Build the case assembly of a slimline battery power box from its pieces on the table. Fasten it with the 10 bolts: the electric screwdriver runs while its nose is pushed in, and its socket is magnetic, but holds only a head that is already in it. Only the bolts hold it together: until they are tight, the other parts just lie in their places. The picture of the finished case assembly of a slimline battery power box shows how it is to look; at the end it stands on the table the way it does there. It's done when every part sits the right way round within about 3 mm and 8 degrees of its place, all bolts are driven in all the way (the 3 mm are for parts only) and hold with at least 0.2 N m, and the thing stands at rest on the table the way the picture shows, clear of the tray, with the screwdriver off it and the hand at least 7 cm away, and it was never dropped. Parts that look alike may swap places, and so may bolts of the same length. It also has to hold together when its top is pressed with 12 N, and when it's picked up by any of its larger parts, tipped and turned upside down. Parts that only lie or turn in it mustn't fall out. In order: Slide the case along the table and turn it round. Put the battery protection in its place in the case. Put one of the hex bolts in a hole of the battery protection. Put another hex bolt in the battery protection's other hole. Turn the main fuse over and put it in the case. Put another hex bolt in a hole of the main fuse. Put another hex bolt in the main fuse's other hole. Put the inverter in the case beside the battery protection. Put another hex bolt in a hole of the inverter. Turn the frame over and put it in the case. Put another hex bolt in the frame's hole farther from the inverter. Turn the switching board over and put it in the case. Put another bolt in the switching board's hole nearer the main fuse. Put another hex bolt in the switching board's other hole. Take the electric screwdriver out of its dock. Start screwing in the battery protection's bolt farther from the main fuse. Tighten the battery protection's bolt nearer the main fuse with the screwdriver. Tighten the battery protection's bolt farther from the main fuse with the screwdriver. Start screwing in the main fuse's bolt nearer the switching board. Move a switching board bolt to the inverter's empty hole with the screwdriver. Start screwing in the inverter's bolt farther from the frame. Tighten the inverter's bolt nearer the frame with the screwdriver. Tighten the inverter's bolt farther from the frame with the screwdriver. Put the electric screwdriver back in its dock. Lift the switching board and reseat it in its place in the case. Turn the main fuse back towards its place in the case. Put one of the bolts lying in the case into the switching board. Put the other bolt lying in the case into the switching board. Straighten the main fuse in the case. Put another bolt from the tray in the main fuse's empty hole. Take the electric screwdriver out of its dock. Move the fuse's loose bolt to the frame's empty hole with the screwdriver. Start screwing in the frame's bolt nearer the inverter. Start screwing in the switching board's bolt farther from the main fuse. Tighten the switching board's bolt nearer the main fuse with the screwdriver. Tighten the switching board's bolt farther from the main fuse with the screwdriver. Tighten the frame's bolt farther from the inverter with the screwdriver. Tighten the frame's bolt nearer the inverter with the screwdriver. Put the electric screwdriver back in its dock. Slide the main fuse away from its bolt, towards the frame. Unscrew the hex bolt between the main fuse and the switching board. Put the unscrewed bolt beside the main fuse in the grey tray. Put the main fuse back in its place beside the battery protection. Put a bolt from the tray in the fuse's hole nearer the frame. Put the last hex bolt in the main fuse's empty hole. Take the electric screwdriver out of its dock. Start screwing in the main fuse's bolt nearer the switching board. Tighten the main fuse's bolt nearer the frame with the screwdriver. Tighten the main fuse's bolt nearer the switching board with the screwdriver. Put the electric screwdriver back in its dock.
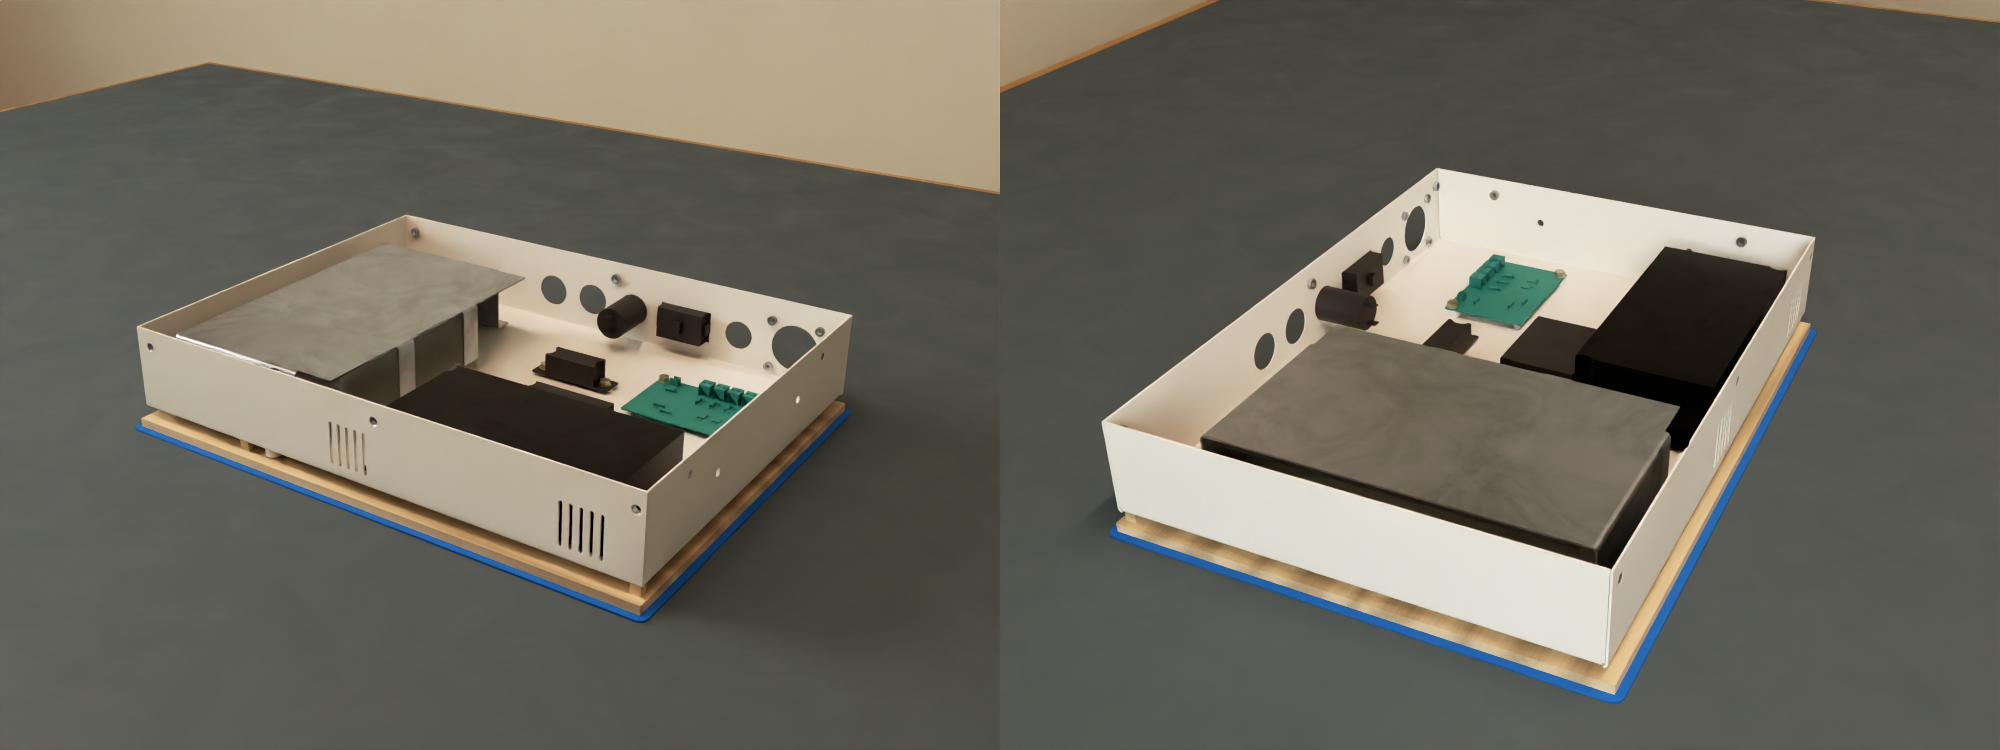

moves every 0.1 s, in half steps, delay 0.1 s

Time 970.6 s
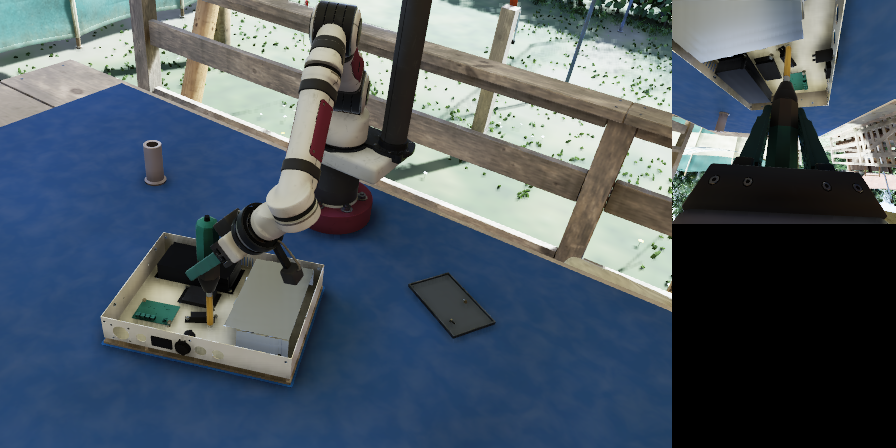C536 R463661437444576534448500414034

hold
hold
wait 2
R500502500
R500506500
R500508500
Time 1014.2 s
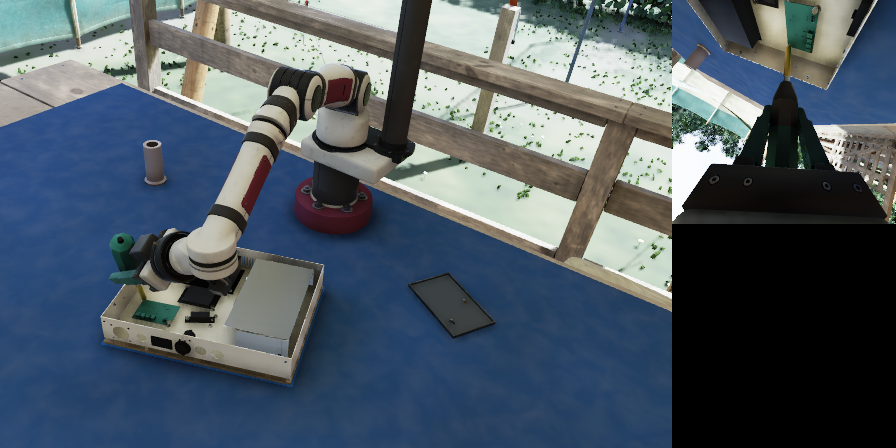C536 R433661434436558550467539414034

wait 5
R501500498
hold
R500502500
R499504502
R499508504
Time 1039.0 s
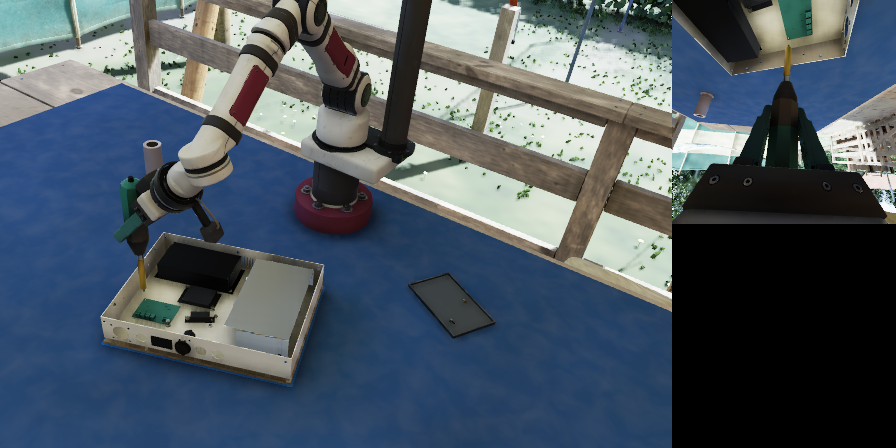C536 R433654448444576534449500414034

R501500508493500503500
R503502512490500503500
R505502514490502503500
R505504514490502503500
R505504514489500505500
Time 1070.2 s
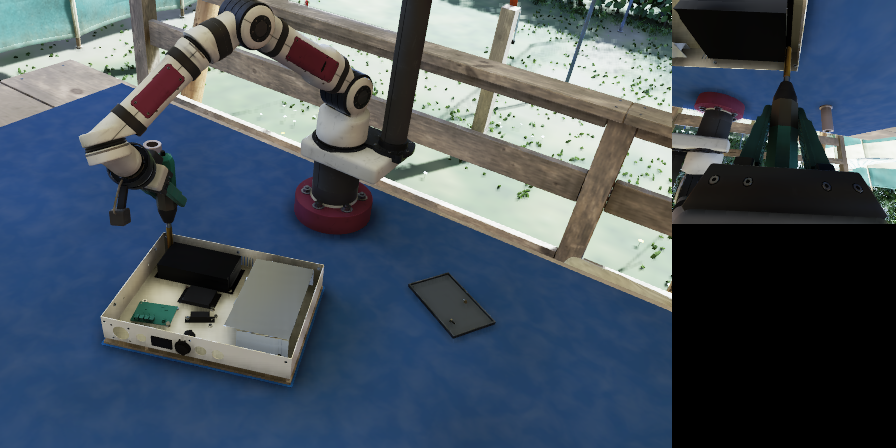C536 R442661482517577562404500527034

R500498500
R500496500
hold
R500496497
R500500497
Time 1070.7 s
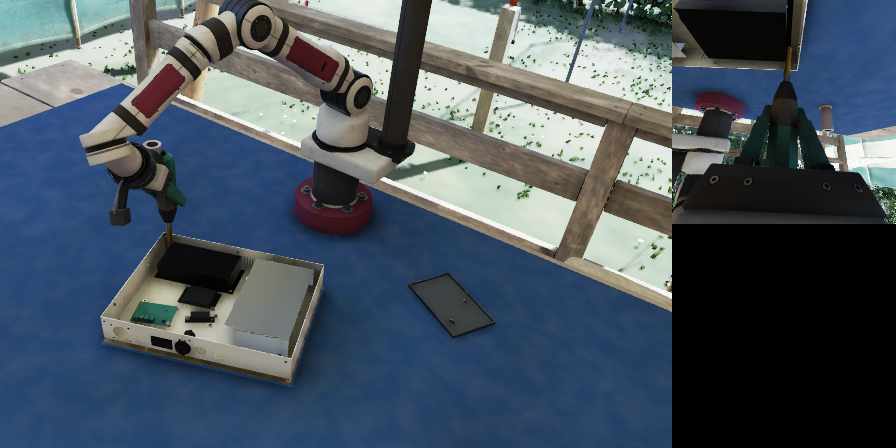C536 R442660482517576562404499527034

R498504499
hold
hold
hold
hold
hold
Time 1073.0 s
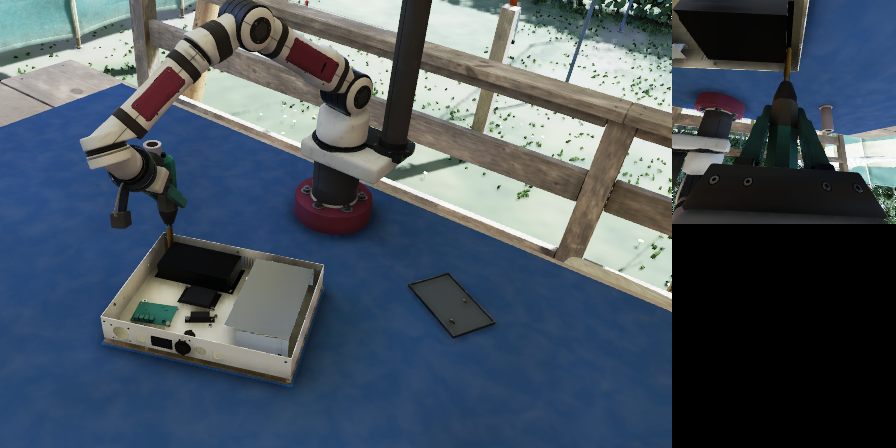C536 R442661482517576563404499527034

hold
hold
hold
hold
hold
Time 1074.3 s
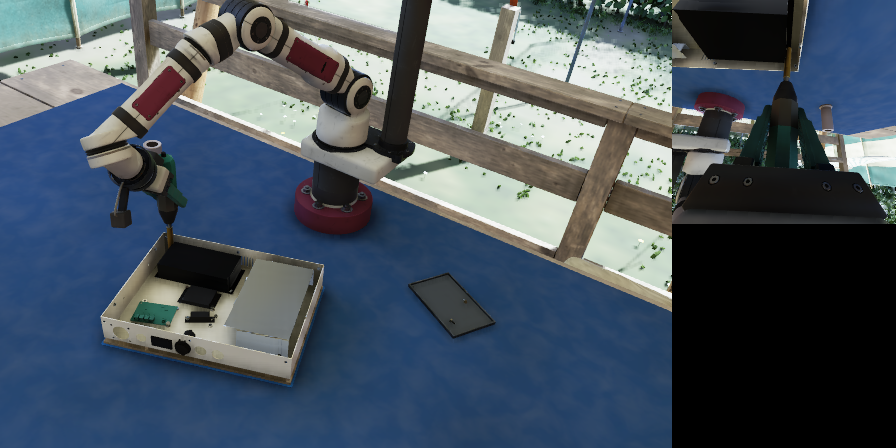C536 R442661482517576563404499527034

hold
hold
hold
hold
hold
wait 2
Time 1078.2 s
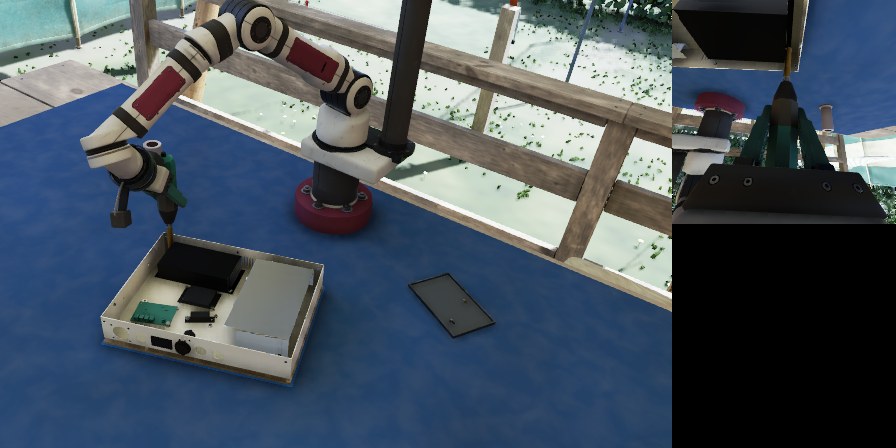C536 R442661482517576563404499527034

hold
hold
hold
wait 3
R502506501
R502510501
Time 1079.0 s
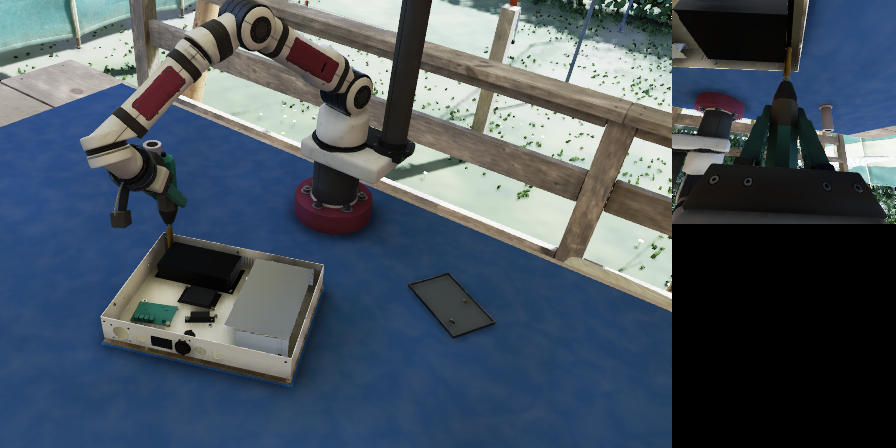C536 R442661482517576563404499527034

R502510501
R500510500
hold
hold
hold
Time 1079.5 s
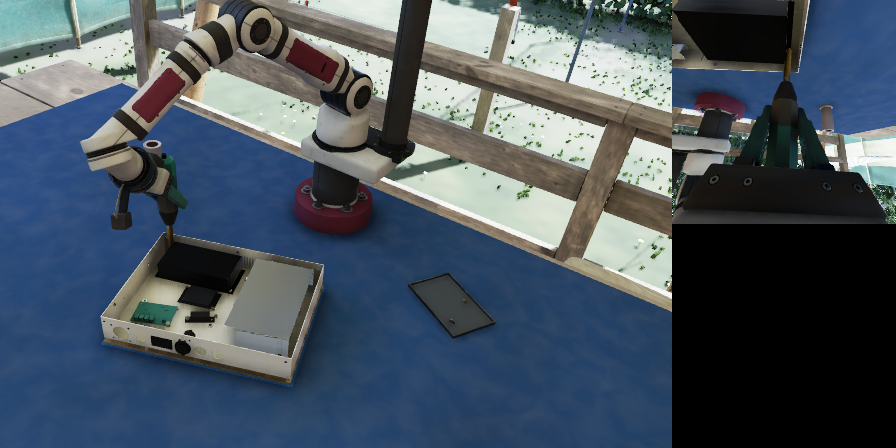C536 R442662482517576563404499527034

R500510503
hold
hold
R500504500
R500500500
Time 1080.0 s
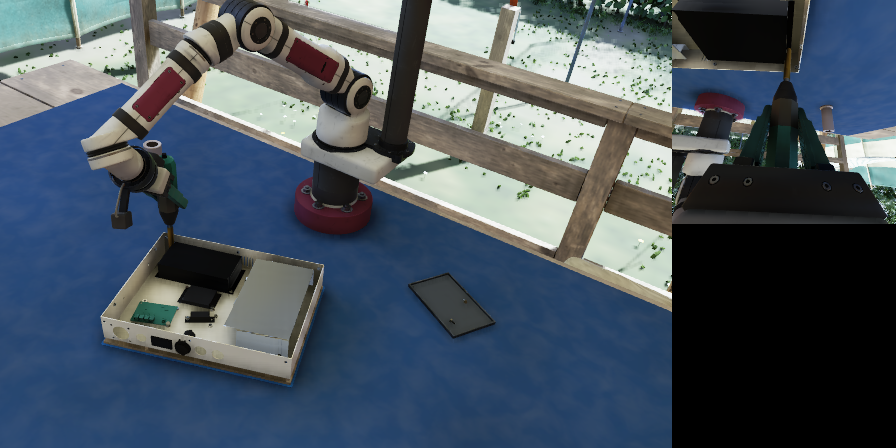C536 R442662482517576563404499527034

hold
hold
hold
hold
R500502500
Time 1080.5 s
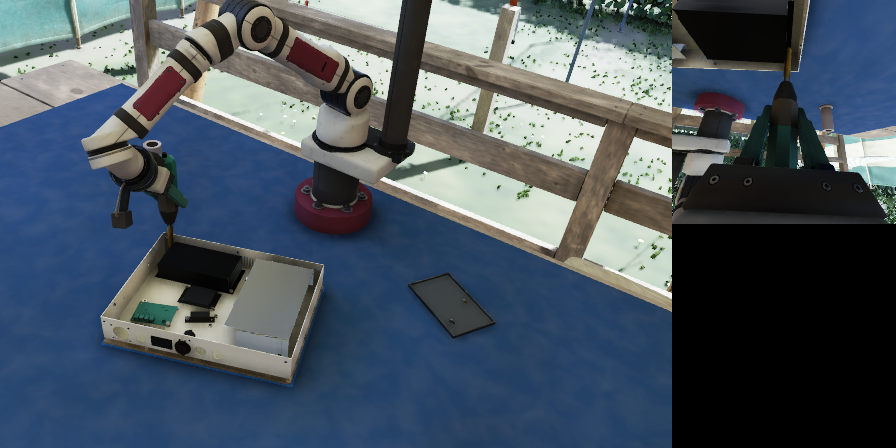C536 R442661482517576563404499527034

hold
R500502500
hold
hold
hold
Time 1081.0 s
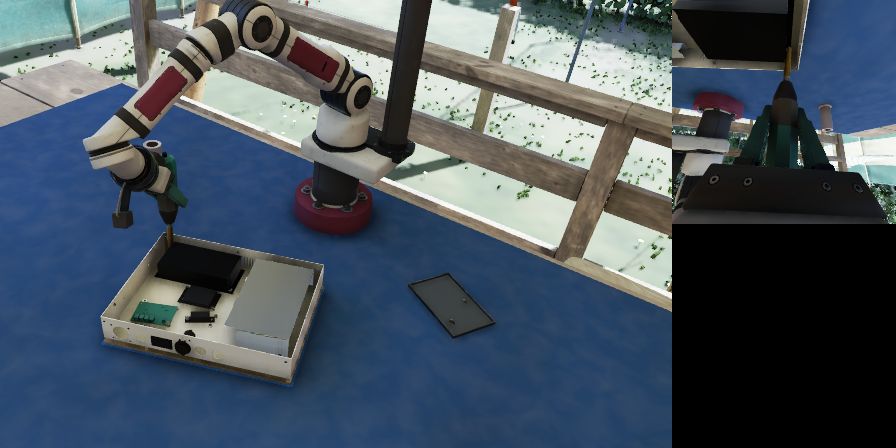C536 R442661482516576563404499527034

hold
hold
hold
hold
hold
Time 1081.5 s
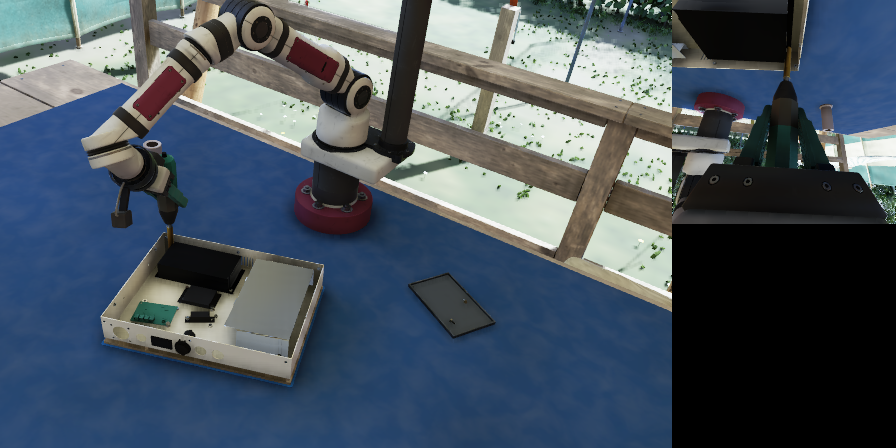C536 R442661482517576563404499527034

hold
hold
hold
hold
hold
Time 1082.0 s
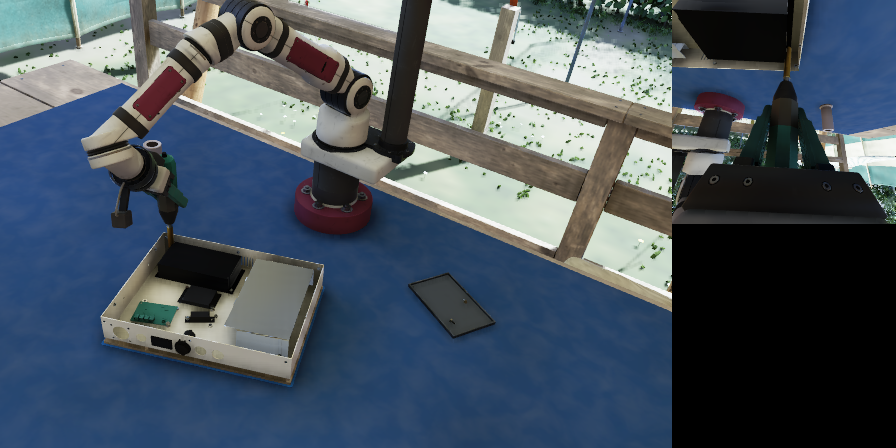C536 R442661482517576563404499527034

hold
hold
hold
hold
hold
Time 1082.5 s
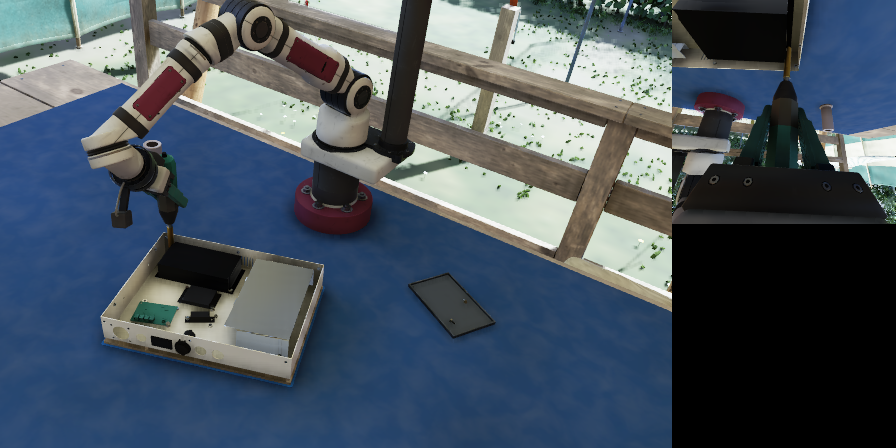C536 R442661482517576563404499527034

hold
hold
hold
hold
hold
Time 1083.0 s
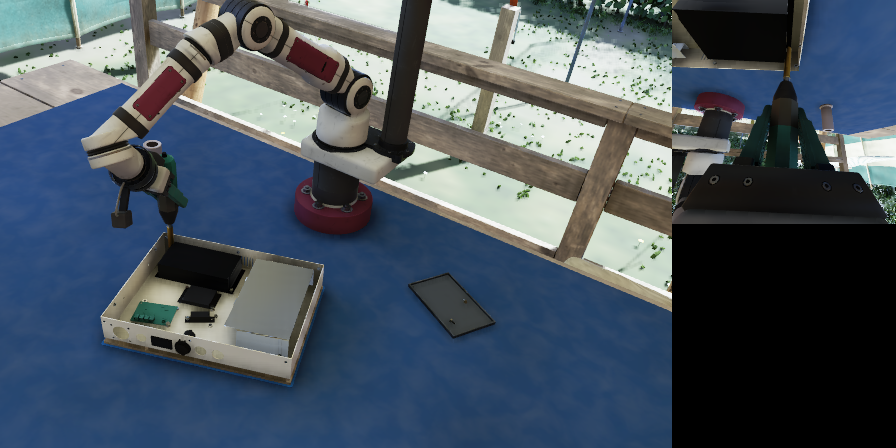C536 R442661482517576563404499527034

hold
hold
hold
hold
hold
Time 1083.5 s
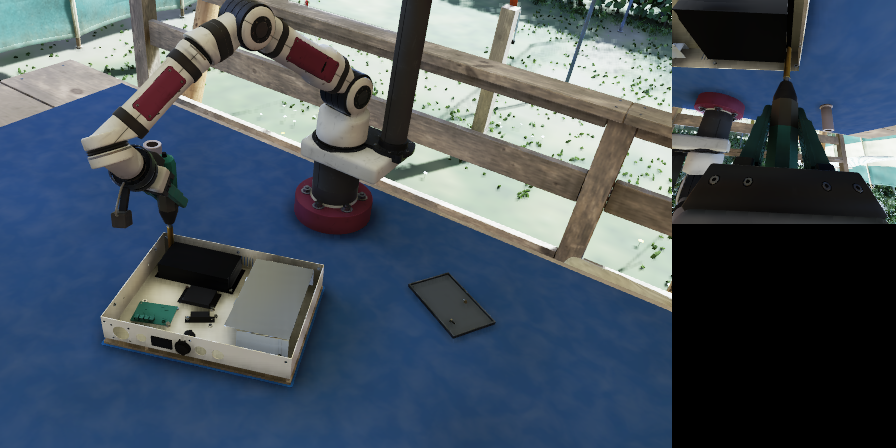C536 R442661482517576563404499527034

hold
hold
hold
hold
hold
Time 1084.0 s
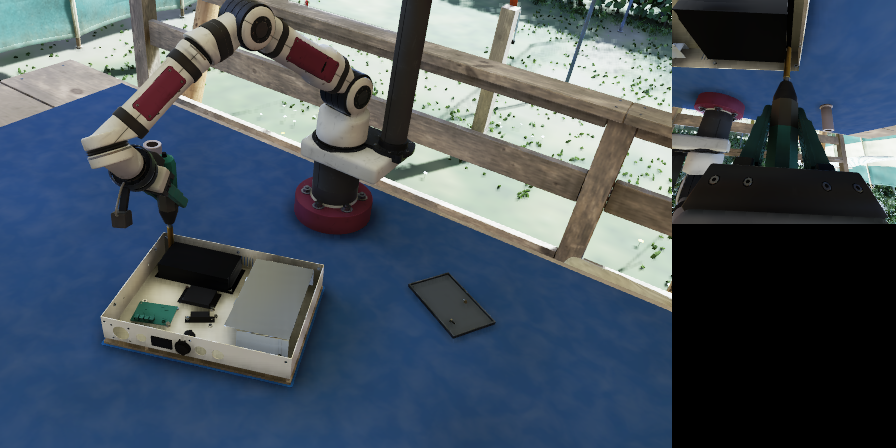C536 R442661482517576563404499527034

hold
hold
hold
hold
hold
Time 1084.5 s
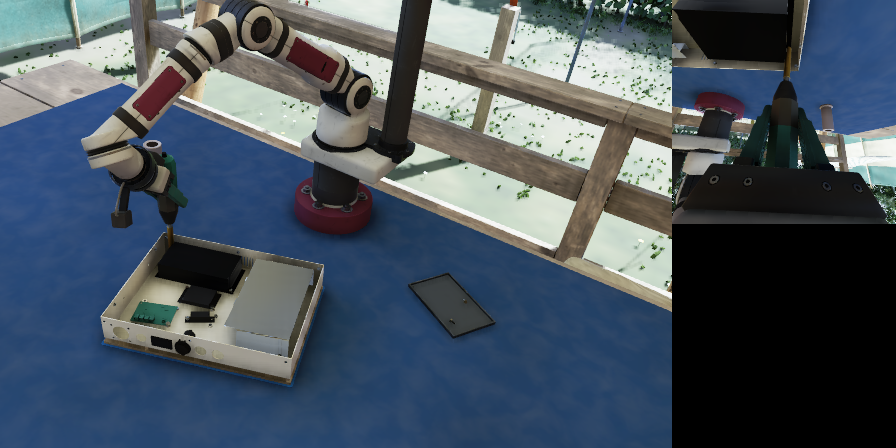C536 R442661482517576563404499527034

hold
R500500500
R500496500
hold
R501500498
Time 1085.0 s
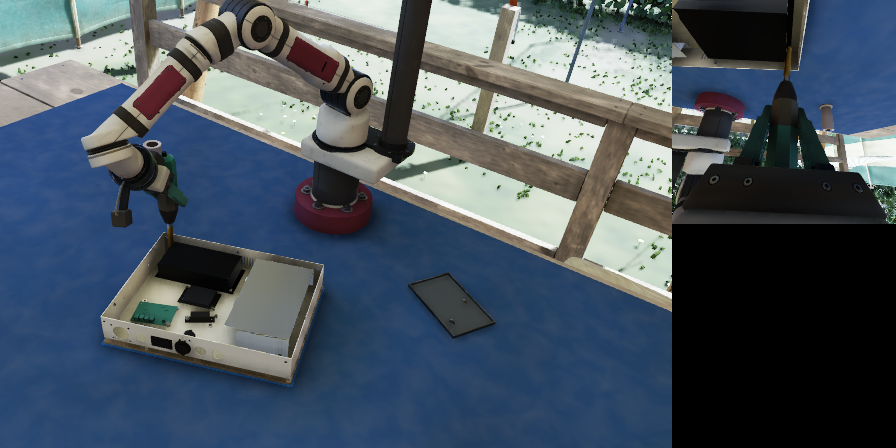C536 R442661482517576563404499527034

hold
hold
R500500500
hold
hold
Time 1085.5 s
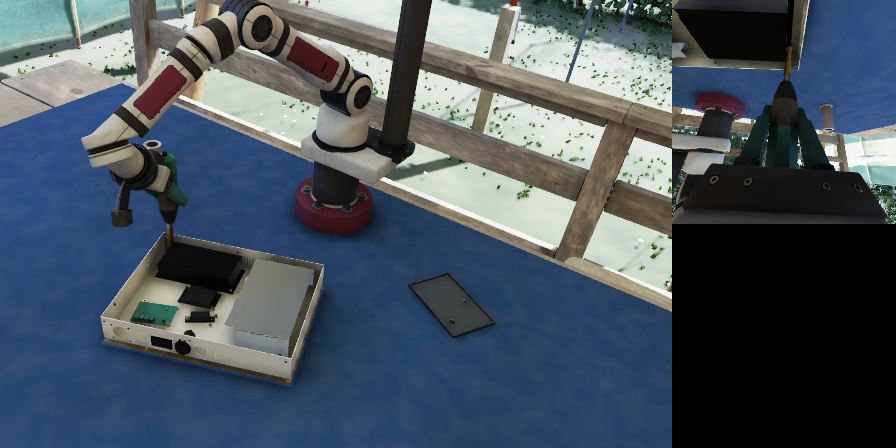C536 R443661482516576563404499527034

hold
hold
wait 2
R500502500
R500504500
hold
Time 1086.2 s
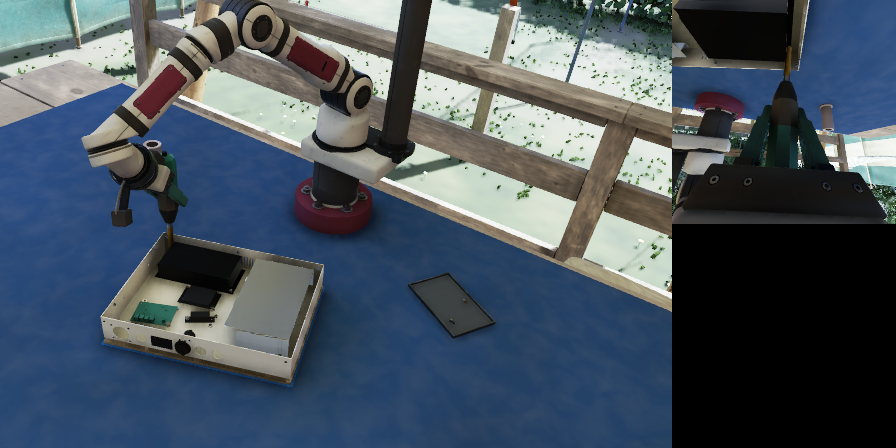C536 R443661482517576563404499527034

R500504500
R500506500
hold
R500496500
R500496500
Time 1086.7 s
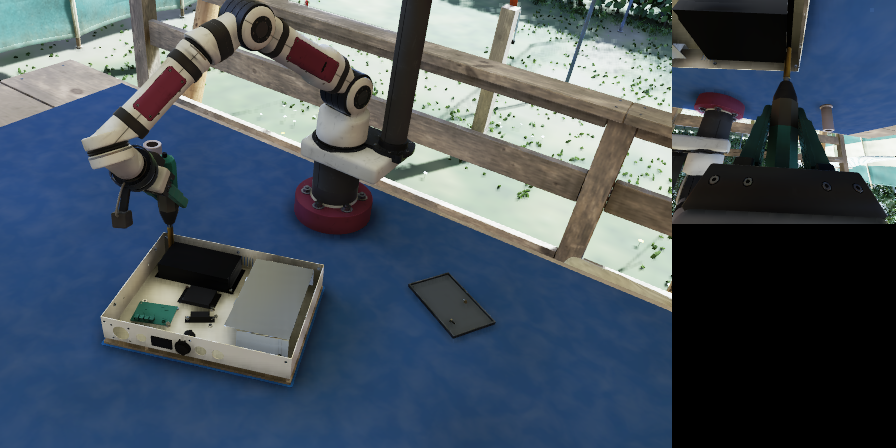C536 R443661482517576563404499527034

hold
hold
hold
hold
hold
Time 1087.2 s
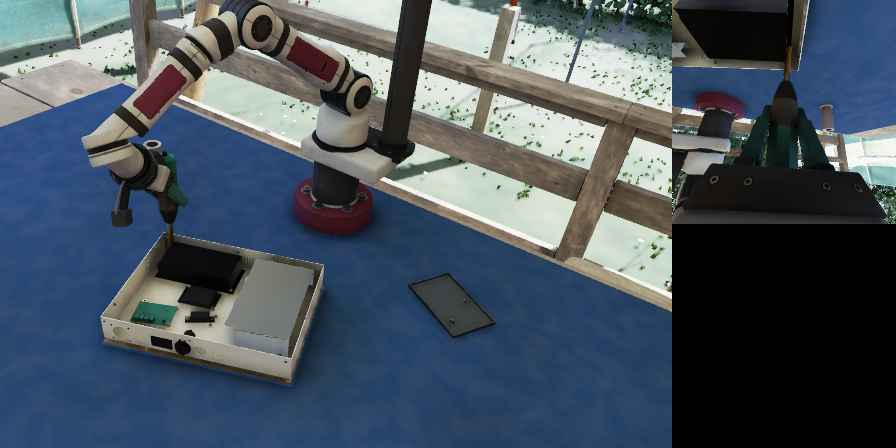C536 R443661482517576563404499527034

hold
hold
hold
hold
hold
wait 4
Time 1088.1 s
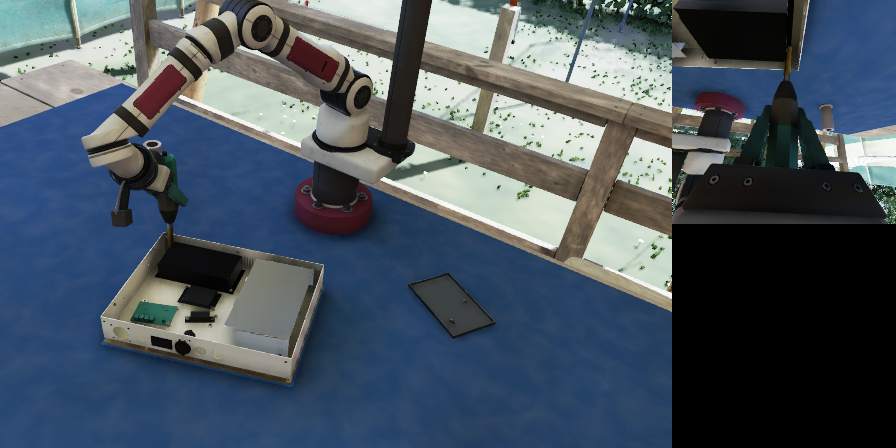C536 R443661482517576563404499527034

hold
hold
hold
hold
hold
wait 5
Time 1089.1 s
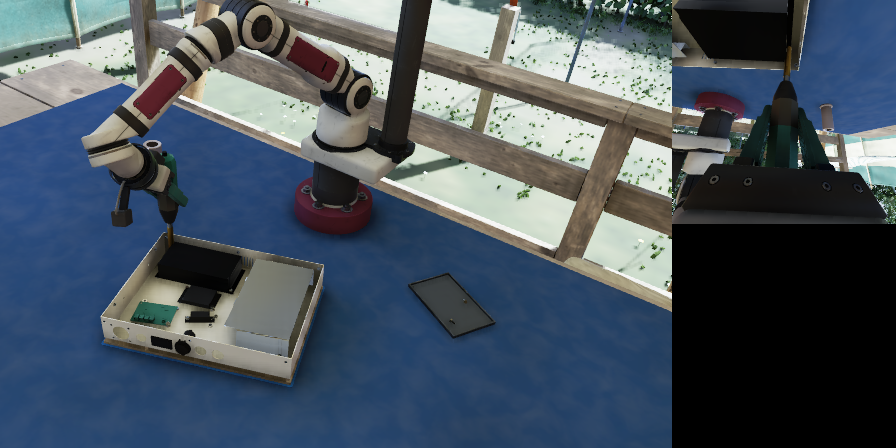C536 R443661482517576563404499527034

hold
hold
hold
hold
hold
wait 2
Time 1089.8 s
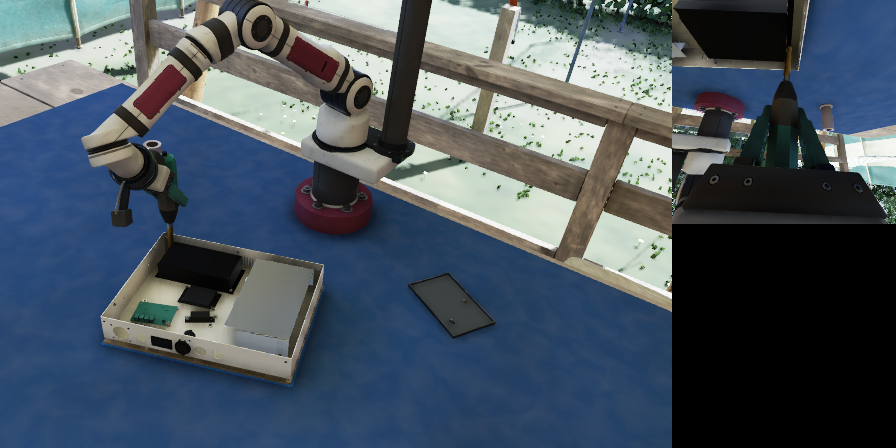C536 R443661482517576563404499527034

hold
hold
hold
hold
hold
hold
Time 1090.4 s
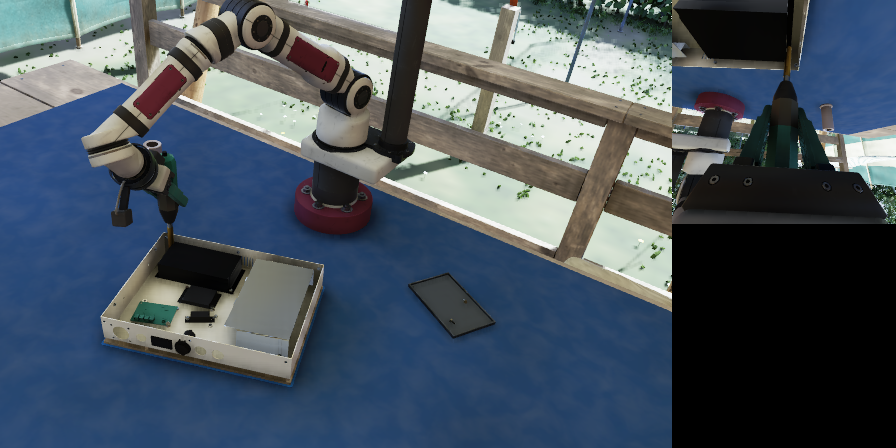C536 R443661482517576563404499527034

hold
hold
hold
hold
hold
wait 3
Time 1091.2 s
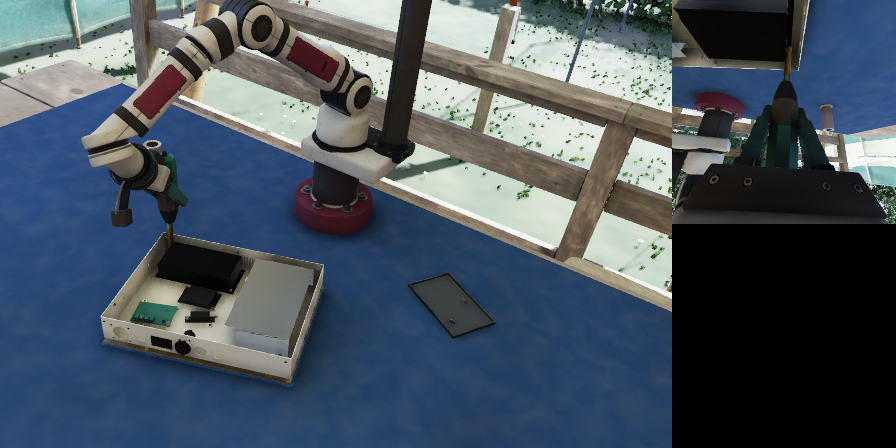C536 R443661482517576563404499527034

R500498500
R500486500
R501478498500502500500
R500476497
R498482496
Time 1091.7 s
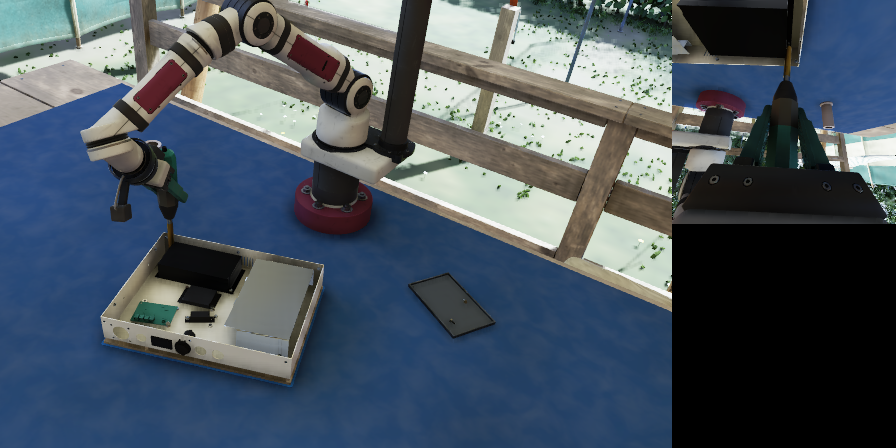C536 R443658482517576563404499528034

R498490499
R500496500
R500498500498500499500
hold
hold
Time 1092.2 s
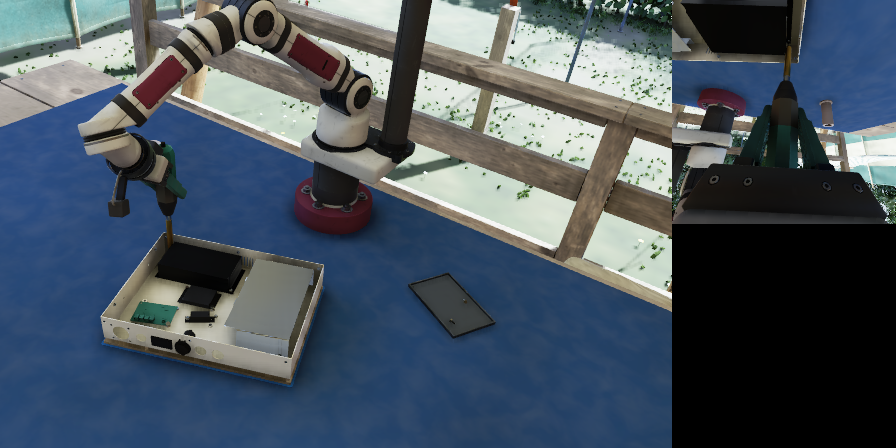C536 R442656482517576562404499528034

hold
hold
hold
hold
hold
hold
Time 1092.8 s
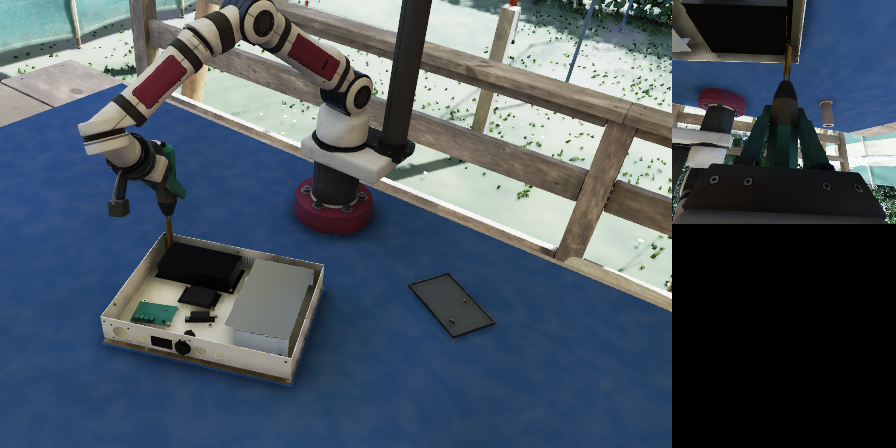C536 R442656482517576562404499528034

hold
hold
hold
hold
hold
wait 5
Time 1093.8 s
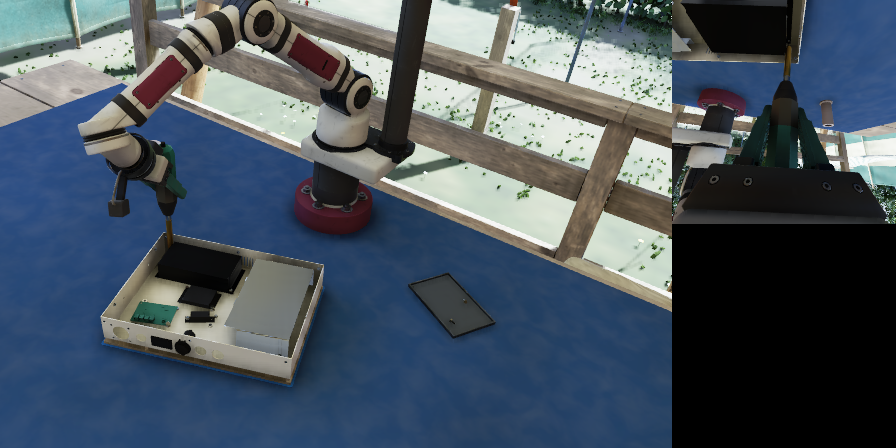C536 R442656482517576562404499528034

hold
hold
hold
hold
hold
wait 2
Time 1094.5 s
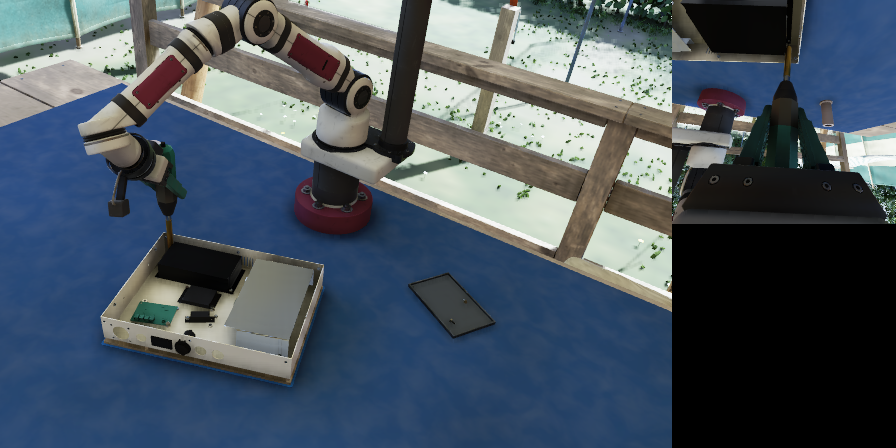C536 R442656482517576562404499528034

hold
hold
hold
hold
hold
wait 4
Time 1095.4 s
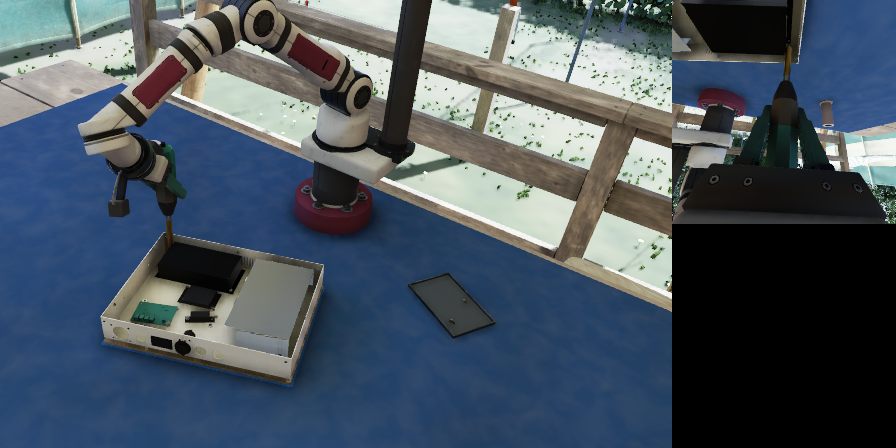C536 R442656482517576562404499528034

hold
hold
hold
hold
hold
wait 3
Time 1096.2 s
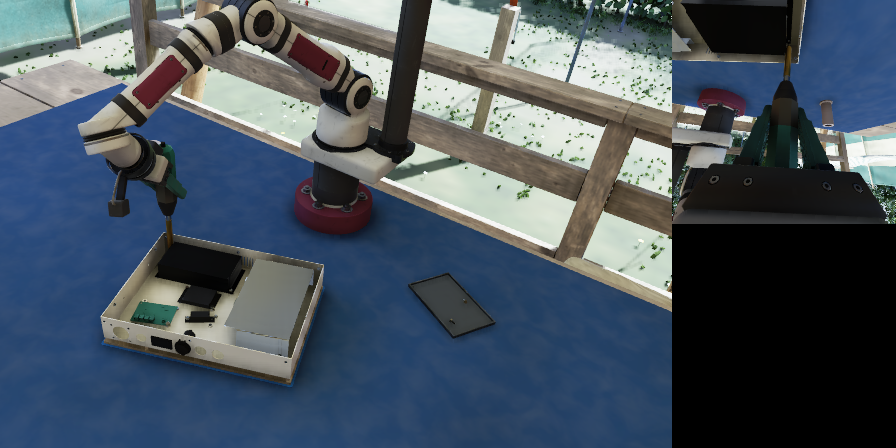C536 R442656482517576562404499528034

hold
hold
hold
hold
hold
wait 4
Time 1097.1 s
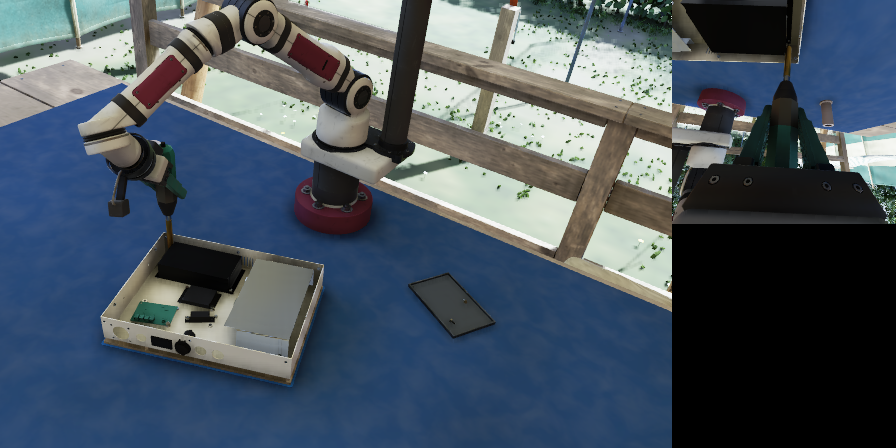C536 R442656482517576562404499528034

hold
hold
hold
hold
hold
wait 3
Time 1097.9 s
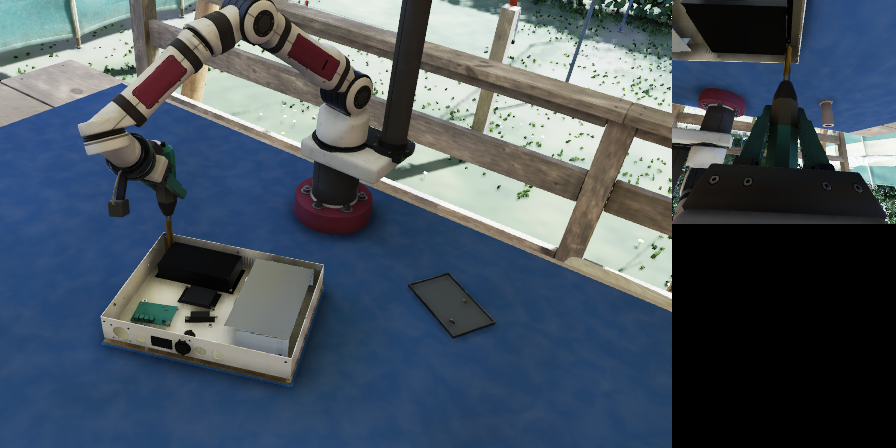C536 R442656482517576562404499528034

hold
hold
hold
hold
hold
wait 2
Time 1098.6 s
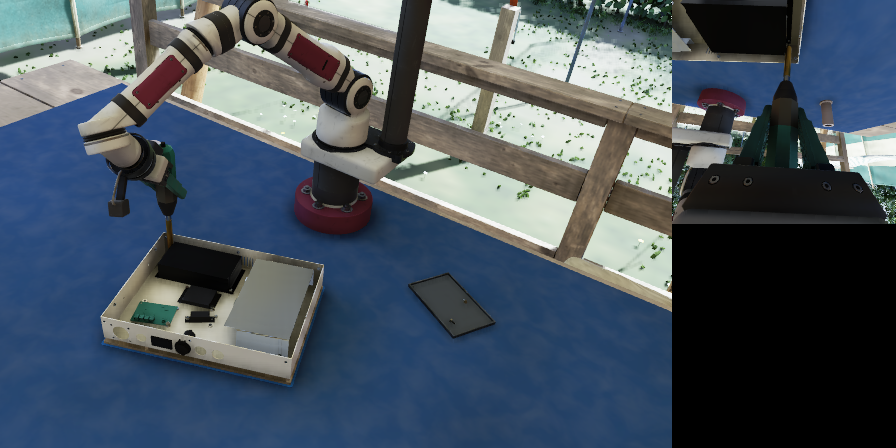C536 R442656482517576562404499528034

hold
hold
hold
hold
hold
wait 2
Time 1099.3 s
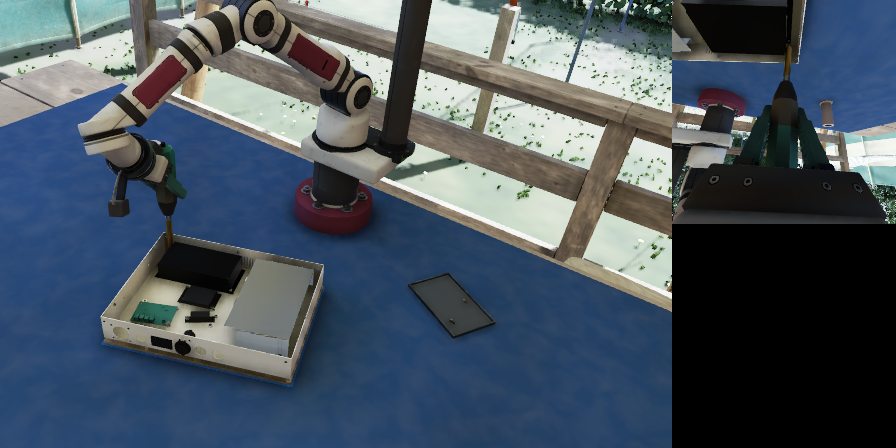C536 R442656482517576562404499528034

hold
hold
hold
hold
hold
hold
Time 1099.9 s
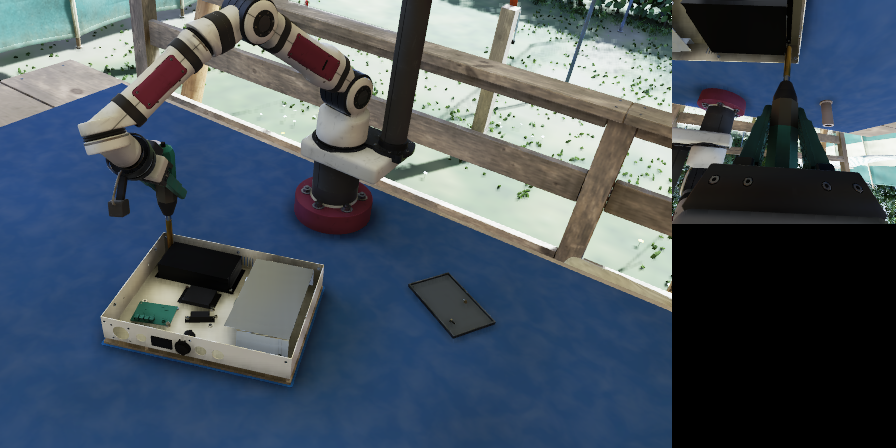C536 R442656482517576562404499528034

hold
hold
hold
hold
hold
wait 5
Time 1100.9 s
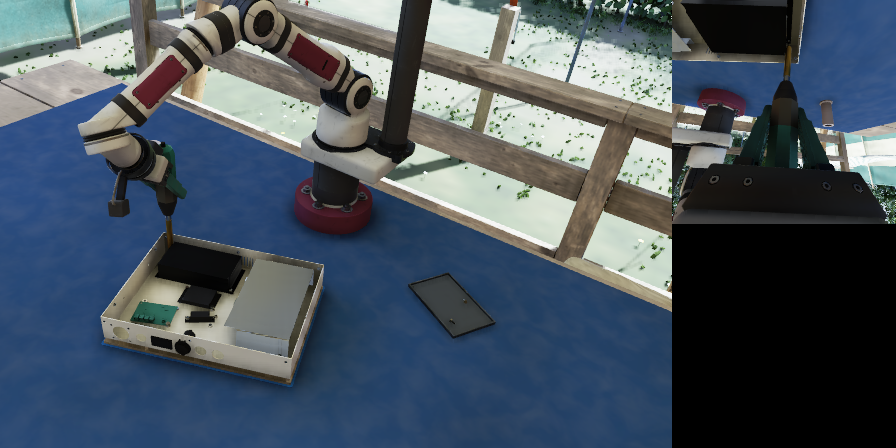C536 R442656482517576562404499528034

hold
hold
hold
hold
hold
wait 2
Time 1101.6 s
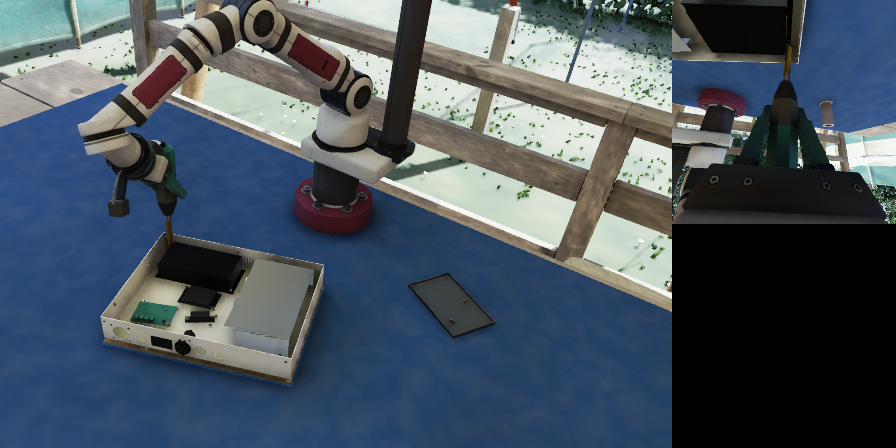C536 R442656482517576562404499528034

hold
hold
hold
hold
hold
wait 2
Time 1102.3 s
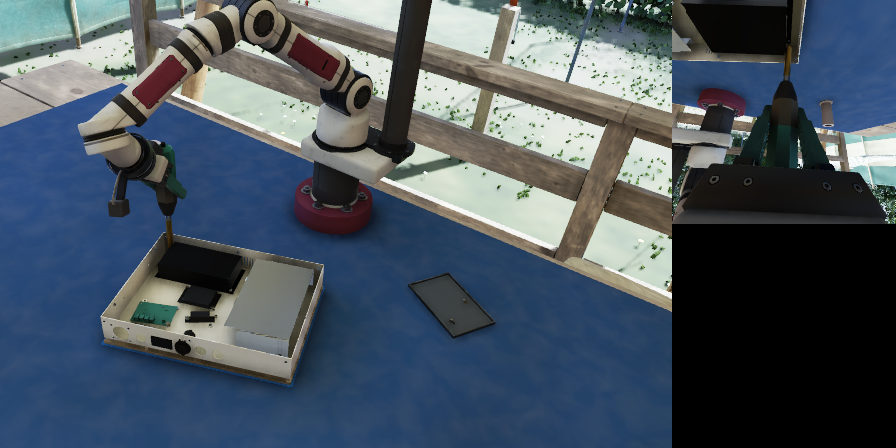C536 R442656482517576562404499528034

hold
hold
hold
hold
hold
hold
